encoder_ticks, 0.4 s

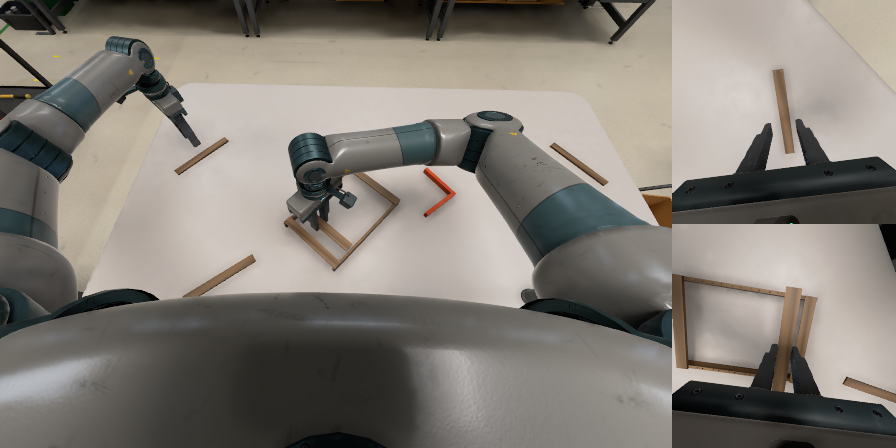R joints 66 10 -92 116 -114 95 -123, 401 55 97, 0 0 -100, -75 66 0, 24. L joints 63 46 -65 60 -108 85 -31, 700 496 87, 0 0 -100, 67 74 0, 44. Torso joints 760. Base. Camera 117 4 703, 42 1 -91, 2 -100 0
2796,2157,1005,3370,750,3133,651,24,2769,2573,1312,2734,817,3020,1695,44,760,0,0,2048

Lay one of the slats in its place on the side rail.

2781,2154,990,3344,729,3115,639,22,2777,2562,1310,2713,814,3022,1682,44,760,0,0,2048
